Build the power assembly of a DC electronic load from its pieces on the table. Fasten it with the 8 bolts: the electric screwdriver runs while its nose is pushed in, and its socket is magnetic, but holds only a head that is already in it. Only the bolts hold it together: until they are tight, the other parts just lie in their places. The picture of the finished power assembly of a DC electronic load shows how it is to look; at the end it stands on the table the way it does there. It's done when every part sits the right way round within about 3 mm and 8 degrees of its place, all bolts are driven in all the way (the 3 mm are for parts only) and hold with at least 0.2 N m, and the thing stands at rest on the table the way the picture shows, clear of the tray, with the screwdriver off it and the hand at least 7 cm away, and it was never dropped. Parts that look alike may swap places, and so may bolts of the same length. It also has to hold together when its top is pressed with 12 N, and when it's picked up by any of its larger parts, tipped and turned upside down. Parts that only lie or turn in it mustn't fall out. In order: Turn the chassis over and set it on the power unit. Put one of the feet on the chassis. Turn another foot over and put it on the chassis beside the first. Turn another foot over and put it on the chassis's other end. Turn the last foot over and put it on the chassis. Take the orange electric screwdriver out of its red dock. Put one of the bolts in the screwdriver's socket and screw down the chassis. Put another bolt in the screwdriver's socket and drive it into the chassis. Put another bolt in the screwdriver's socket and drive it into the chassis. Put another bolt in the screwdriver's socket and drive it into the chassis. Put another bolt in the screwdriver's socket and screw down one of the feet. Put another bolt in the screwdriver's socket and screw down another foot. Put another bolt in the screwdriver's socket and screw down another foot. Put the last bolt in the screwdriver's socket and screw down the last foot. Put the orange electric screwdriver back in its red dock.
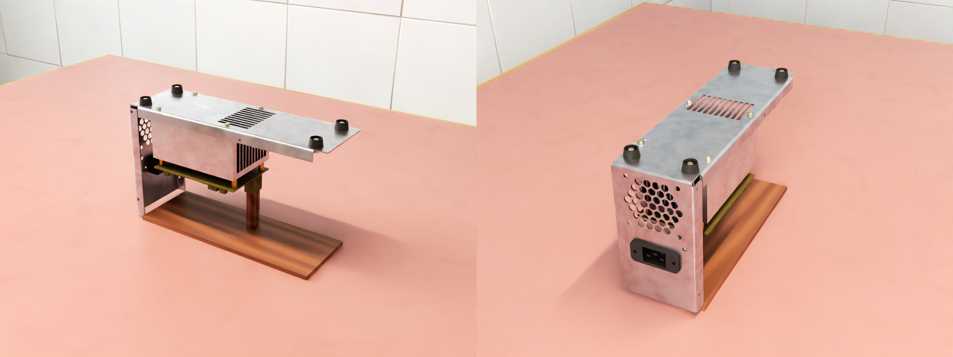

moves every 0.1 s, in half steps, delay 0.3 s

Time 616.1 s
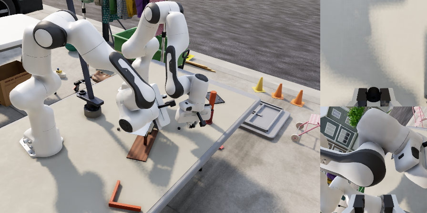C532 R517685555560502580539587469022e405598530 L554741579493599492408491461015e510608645

L501526502
L498512501
L498506501
L498506501
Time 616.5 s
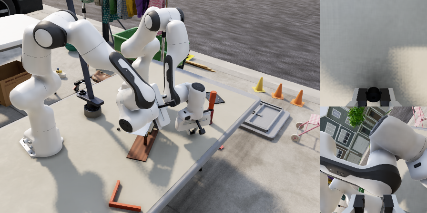C532 R517685555560502580539587469022e405598530 L556752579499600499408499461015e511614637

L500506500
L499506498
L500504497
L500504500
